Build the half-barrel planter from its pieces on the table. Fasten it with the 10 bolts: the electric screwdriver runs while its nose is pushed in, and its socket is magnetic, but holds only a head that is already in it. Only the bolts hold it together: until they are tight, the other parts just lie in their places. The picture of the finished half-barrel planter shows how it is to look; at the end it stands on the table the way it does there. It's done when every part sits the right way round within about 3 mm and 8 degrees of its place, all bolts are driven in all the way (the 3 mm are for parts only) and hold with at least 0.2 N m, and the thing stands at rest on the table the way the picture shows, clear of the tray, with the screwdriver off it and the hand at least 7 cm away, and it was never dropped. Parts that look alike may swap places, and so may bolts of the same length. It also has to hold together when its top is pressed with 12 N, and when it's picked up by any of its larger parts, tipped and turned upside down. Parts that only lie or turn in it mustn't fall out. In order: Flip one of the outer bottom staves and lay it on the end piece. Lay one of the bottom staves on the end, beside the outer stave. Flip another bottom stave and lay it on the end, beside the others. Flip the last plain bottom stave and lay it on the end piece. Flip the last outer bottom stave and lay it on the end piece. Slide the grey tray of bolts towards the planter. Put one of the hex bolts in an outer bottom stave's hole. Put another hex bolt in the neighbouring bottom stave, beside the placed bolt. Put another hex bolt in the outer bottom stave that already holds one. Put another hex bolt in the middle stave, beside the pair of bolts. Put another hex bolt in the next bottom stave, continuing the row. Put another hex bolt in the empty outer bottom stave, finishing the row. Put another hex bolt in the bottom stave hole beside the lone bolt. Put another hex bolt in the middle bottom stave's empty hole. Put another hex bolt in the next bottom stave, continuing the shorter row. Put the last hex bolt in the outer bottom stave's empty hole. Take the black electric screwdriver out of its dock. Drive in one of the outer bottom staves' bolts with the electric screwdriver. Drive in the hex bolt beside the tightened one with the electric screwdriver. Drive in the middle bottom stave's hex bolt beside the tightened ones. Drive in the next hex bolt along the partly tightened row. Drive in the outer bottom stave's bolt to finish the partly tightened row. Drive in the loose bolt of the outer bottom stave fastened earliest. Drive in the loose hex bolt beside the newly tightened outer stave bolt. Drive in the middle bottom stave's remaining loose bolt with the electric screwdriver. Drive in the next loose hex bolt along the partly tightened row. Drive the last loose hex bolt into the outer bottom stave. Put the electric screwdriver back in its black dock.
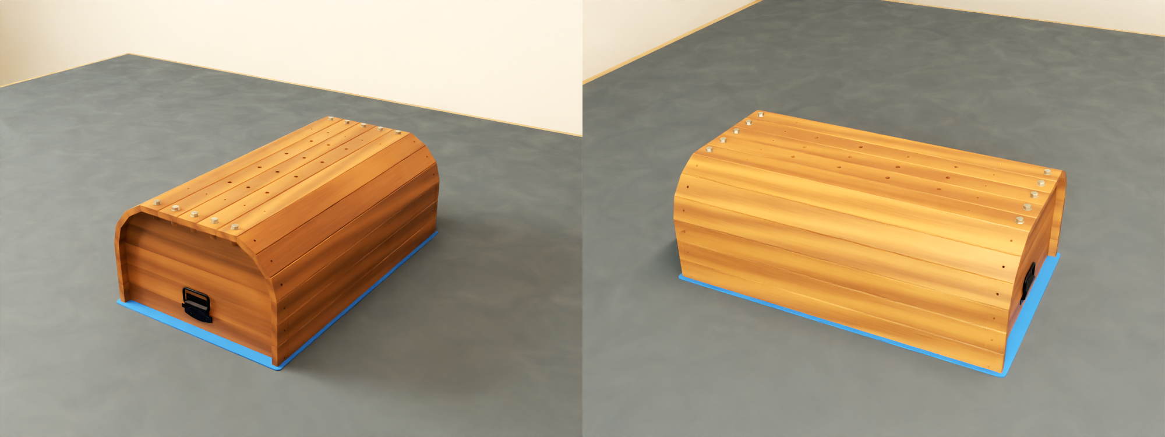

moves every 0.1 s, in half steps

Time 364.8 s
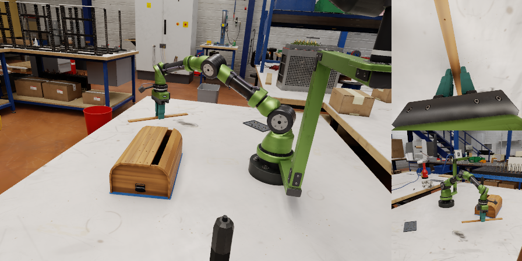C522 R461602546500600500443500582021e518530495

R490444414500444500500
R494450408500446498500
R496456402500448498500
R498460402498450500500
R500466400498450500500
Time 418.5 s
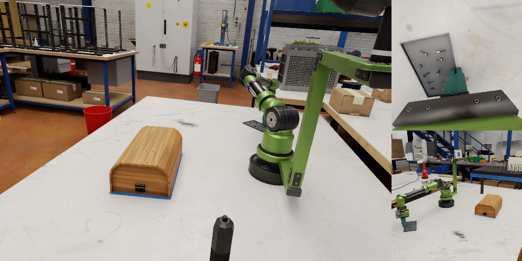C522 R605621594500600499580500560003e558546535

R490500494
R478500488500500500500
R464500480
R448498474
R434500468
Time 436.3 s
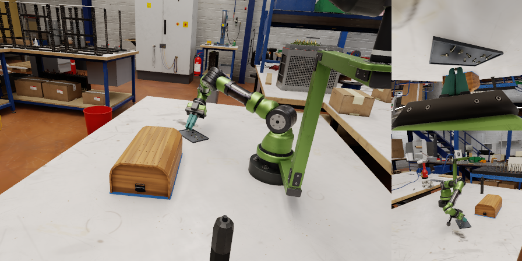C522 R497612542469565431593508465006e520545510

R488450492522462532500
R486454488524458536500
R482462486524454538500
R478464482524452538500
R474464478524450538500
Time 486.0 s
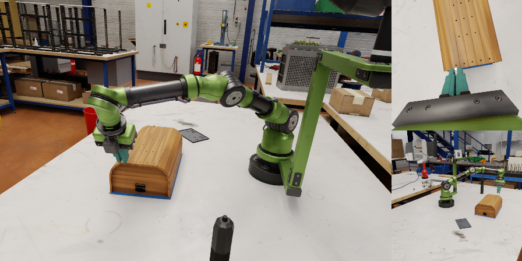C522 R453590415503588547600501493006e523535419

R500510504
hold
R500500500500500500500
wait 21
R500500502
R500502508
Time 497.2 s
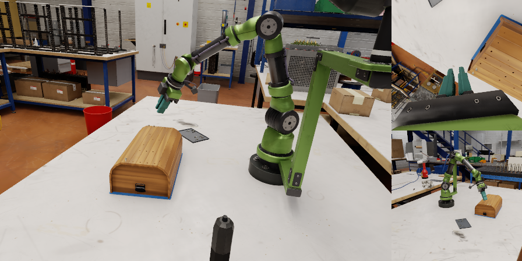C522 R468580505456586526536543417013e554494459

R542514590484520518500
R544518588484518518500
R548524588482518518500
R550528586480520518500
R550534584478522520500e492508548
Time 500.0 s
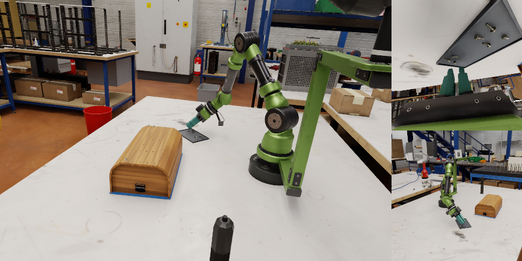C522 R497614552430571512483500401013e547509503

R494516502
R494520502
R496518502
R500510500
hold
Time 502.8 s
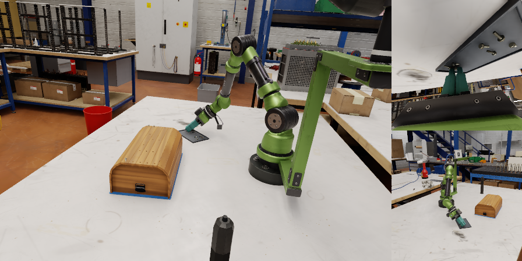C522 R496619552430571512483500401006e545512506

R500496500
R500490500
R500476498494504498500
R496460492484506494500
R492446486472512490500e500472458
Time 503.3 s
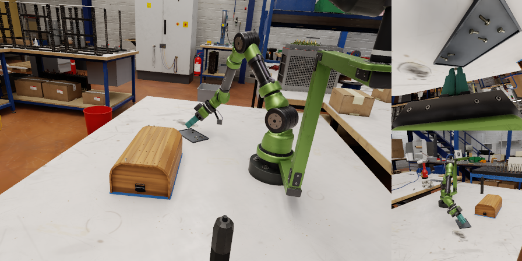C522 R495612551433574508480492402006e546509502

R488440480460518486500
R482442470452522480500
R478446460446528474500
R474452452446530470500
R468456448448532466500
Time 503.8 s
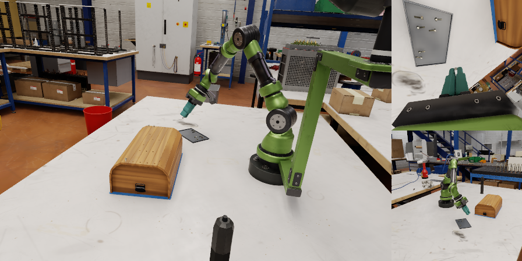C522 R489597541450585485452459423006e543504491

R464460442450532464500
R462462436454532462500e462514476
R462464430458534458500
R462468422460536456500
R464476420464538456500
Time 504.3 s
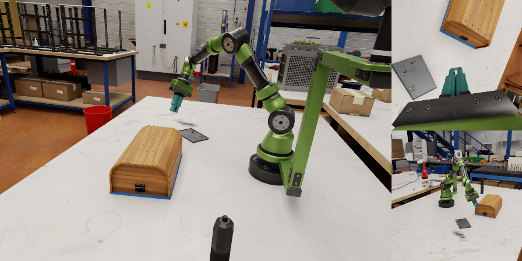C522 R479587522476589461416461463006e534508484

R464480418468538454500
R466488416474538454500
R470500416480540454500
R478512424484536462500
R484522438490528472500e476516468
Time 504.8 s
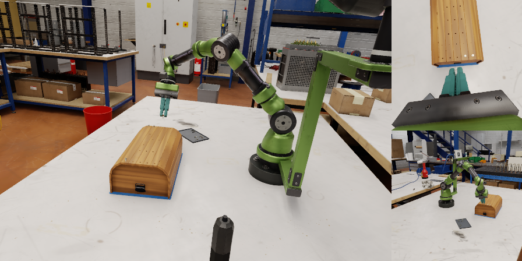C522 R471586500495586449400495501006e525513477

R490526456494518482500
R496520476498508492500
R500514490
R500506496
hold
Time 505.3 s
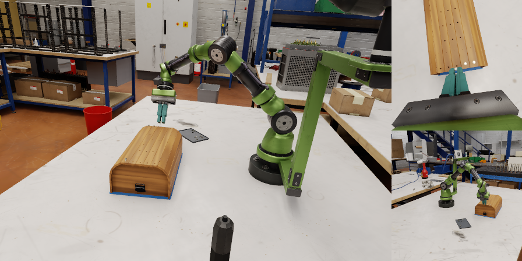C522 R470590495497585448400500506006e522515473

hold
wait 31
R498502494
R498504488
R498506488
R498506490
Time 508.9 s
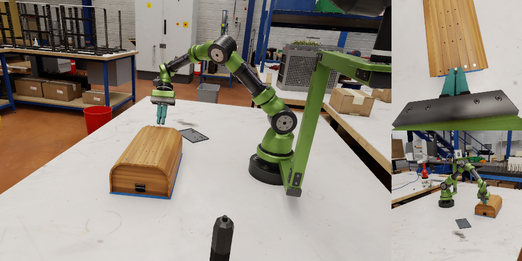C522 R469591493497585448400500506006e522515472

R498506494
R500504498
hold
R500502500
R500504500
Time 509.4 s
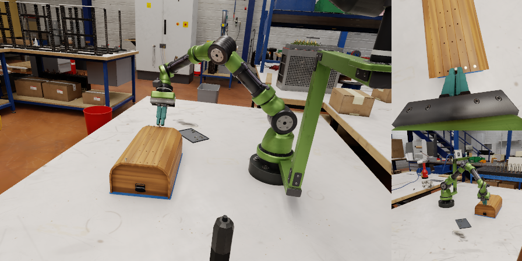C522 R469592493497585448400500506006e522515471

hold
R500504500
hold
R500502500
hold
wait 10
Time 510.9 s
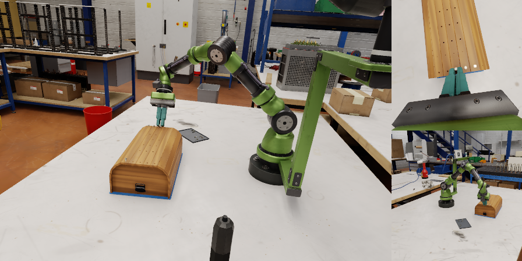C522 R469593493497585448400500506006e522515471

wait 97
R500500500500500500514
R500500500500500500504
hold
R500496502
R502492506
R506486516506502496500
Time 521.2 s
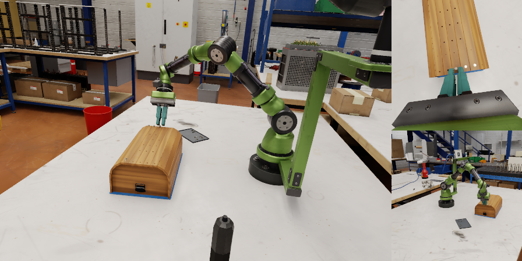C522 R470592494497585448400501507010e522515472

R510482528514506490500
R520482542526512482500
R532484554540516476500
R546494562550518472500
R556506570554522470500e494504448
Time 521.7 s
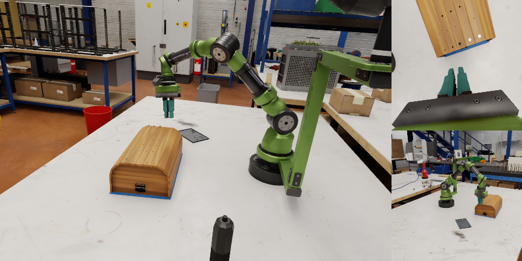C522 R478589508511597479404516523010e523513466

R564516574558524472500
R572524576560524474500
R574534574562524476500
R572544568562522478500
R566554558562520482500
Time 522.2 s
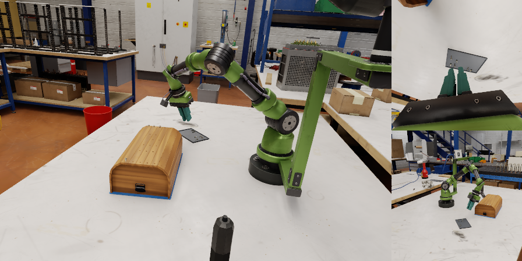C522 R498597527534590529417514553010e518520450

R558562548560518486500
R546562536548514490500
R532560526534510494500e468588462
R518548516520506496500
R508530506
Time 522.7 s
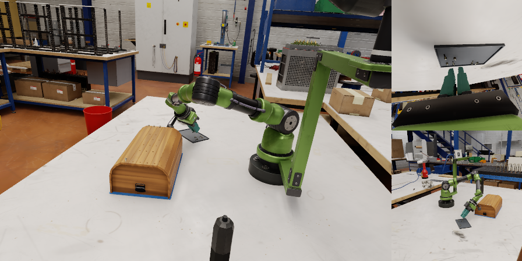C522 R507612535544573552423500564010e510542437

R502516502
hold
hold
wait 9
R500502500
R502510500
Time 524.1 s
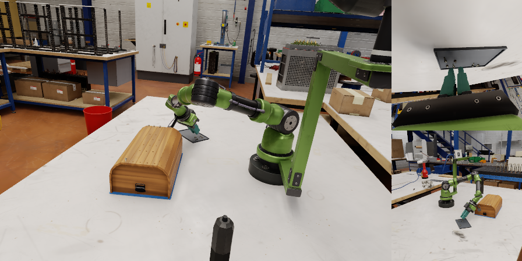C522 R507614535544573552423500564010e509543438

R502516502
R502520502
R502522502
R500518502
R498510500
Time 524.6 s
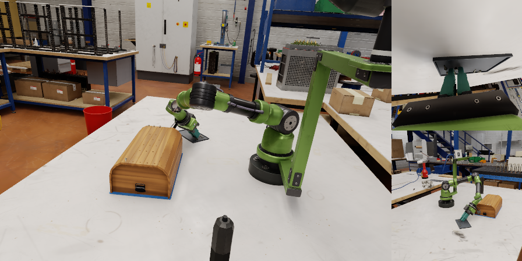C522 R507619535544573552423500564010e508546438

hold
hold
R500500500500500500490
hold
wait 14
R500494500
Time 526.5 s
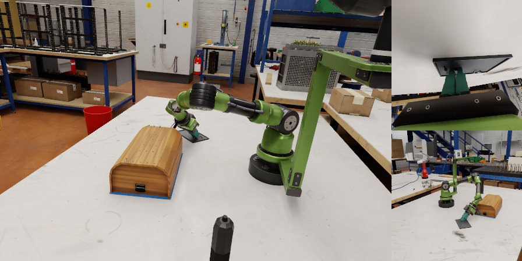C522 R507619535544573552423500564006e508547438

R500486500
R496470496492498502500
R490452490480494504500
R480436480466490506500
R470428470454488510500
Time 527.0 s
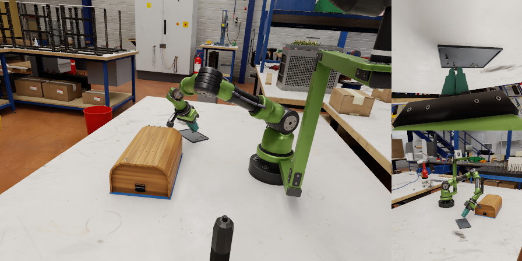C522 R505608533540581543420507560006e512533442

R460430458444484512500
R450436448440480516500
R442444438438478520500
R438450428438478522500
R438458424440478524500
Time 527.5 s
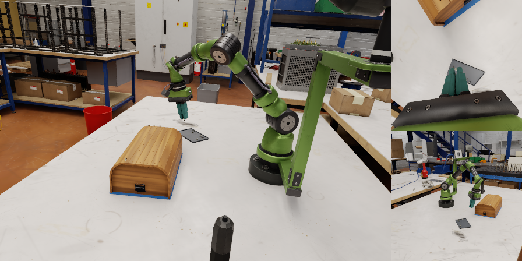C522 R491591518520598498409520536006e524512460

R440468426440478528500
R446482428442478530500
R452494432446480530500
R464506442458484526500
R476516454468490520500
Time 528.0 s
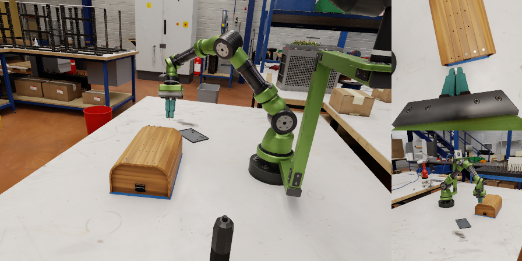C522 R477587499500588453401505510006e526511472

R486520468480494512500e490510506
R494516484492498506500
R498510492
hold
hold
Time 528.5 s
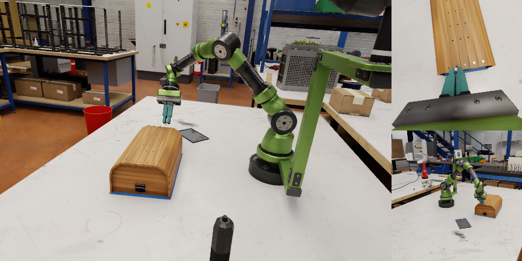C522 R475590495496583445400500507006e525512473

hold
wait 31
R500502496
R498502492
R498504488
R498506488
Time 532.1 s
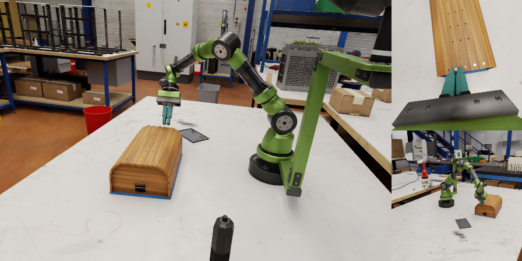C522 R475591493496583445400500507006e525512472

R498504490
R500504496
R500504500
R500504500
R500504500
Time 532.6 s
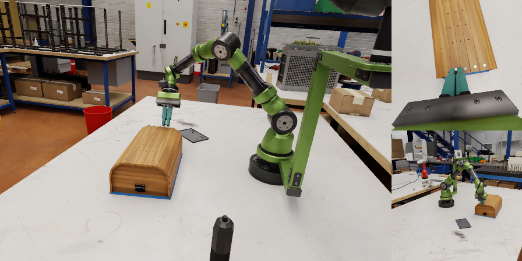C522 R475592492496583445400500507006e525512471

hold
R500504500
R500506500
hold
hold
hold
